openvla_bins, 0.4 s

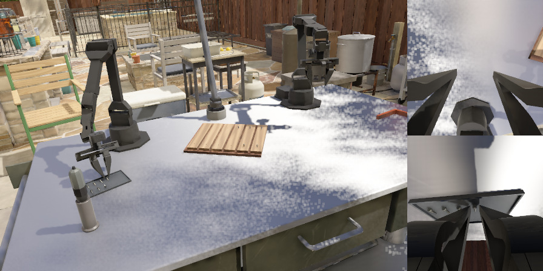R -348 139 1104, 37 92 -10, 83 -28 48, 13. L 494 -226 1336, 7 94 33, -99 4 10, 54. Camera 574, -8 -91 -41

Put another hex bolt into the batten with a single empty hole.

129 130 129 127 128 127 50 128 128 128 128 128 128 209
